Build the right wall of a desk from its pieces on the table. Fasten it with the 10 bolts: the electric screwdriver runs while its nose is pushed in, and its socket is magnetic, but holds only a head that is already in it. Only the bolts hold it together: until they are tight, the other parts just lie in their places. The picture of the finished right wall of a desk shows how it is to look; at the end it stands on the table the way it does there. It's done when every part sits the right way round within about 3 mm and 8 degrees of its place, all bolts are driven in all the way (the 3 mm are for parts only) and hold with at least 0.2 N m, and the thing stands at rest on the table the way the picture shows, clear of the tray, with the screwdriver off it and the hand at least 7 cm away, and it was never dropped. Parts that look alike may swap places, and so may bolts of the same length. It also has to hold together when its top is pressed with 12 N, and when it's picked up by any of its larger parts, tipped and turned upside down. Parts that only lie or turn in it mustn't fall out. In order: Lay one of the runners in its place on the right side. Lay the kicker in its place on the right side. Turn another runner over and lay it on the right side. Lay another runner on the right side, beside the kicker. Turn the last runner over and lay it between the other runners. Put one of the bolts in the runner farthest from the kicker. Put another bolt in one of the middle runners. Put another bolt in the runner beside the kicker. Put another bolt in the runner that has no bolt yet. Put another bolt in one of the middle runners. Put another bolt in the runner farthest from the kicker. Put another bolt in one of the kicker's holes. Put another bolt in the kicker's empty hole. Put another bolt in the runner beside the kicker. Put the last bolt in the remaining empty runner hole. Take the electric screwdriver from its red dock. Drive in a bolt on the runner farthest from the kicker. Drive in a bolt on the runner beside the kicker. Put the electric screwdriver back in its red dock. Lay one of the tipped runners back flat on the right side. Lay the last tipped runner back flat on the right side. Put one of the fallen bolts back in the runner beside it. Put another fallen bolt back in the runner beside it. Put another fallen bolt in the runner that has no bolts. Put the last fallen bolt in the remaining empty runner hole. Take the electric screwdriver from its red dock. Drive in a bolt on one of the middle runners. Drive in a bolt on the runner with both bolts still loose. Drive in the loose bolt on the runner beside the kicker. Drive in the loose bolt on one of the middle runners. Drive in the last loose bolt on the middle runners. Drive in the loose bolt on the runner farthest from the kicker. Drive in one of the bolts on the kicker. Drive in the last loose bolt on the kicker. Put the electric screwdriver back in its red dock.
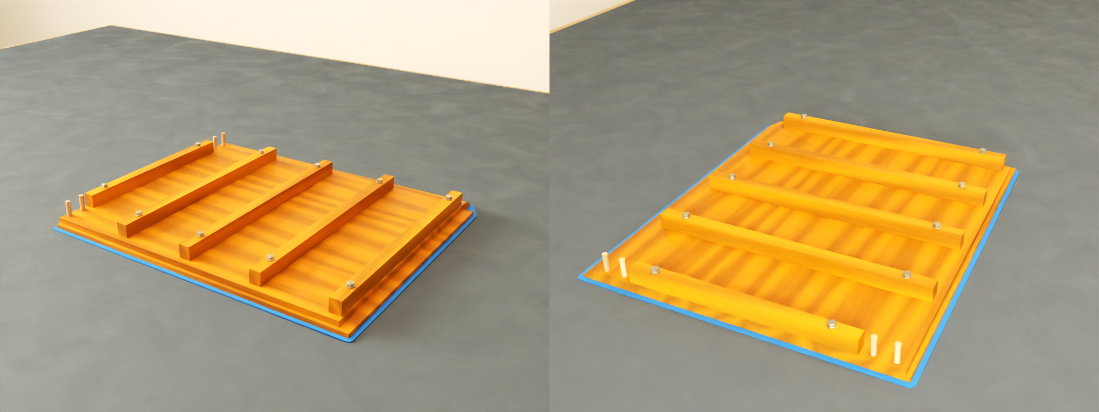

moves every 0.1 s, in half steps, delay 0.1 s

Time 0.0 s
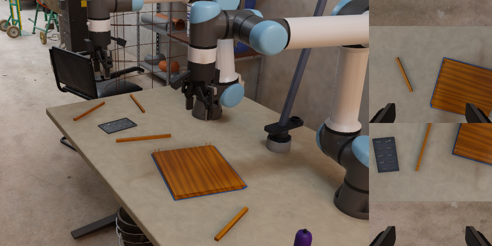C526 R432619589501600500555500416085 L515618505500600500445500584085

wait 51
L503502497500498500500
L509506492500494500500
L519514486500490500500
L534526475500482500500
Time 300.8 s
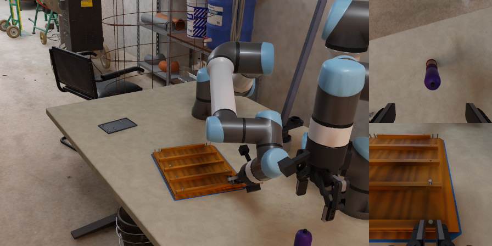C526 R553691533477568570595500531014 L572628416500600500469500595085

hold
hold
hold
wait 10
R500496500
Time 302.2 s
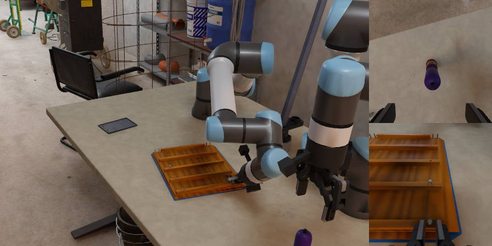C526 R553691533477568570595500531014 L572628416500600500469500595085

R501490499
R500480497
R499468499
R490460504497498500500
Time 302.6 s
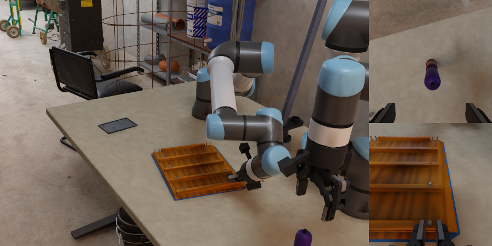C526 R553688533477568570595500531014 L572628416500600500469500595085

R476464516494498500500
R457476533492496497500
R439486552488496495500
R428492561485494495500
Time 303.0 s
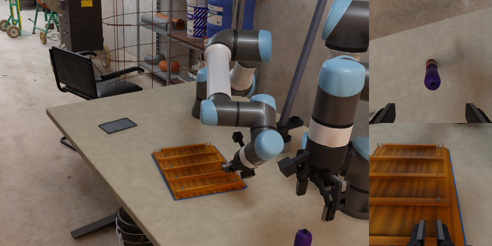C526 R546681538477571566594500533014 L572629416499600500469500595085

R425498564485494495500
R425500564485494495500
R424498562485492495500
R426498561485492495500
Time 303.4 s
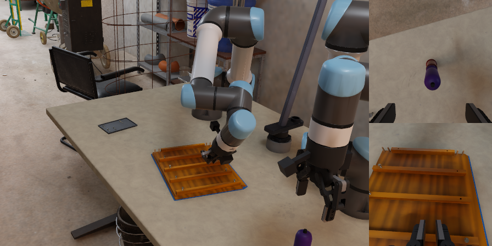C526 R530681552478579557593499537014 L572628416499600500469500595085

R427500562485494495500
R425502564485494495500
R425502564485492495500
R423502563486492494500
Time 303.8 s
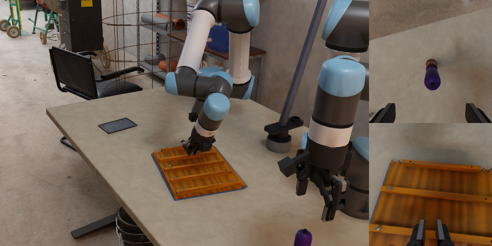C526 R514682566479586547591500541014 L572629416499600500469500595085

R423500563486494494500
R423498563486494494500
R424498565486492494500
R425498566488494495500
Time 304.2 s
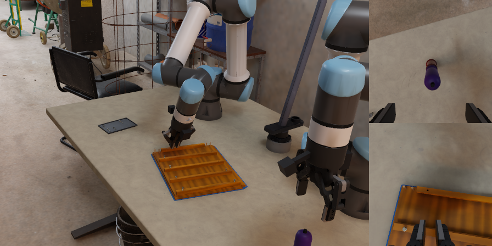C526 R497682581482591537589499546014 L572628416499600500469500595085

R424498568488494495500
R425498566486494494500
R424500565486494494500
R422500566488494495500
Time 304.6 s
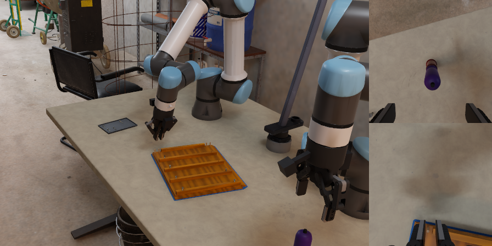C526 R481682595486596526587499550014 L572628416499600500469500595085

R424500568489492494500
R424498568488492492500
R427498565488494492500
R428500564488494492500
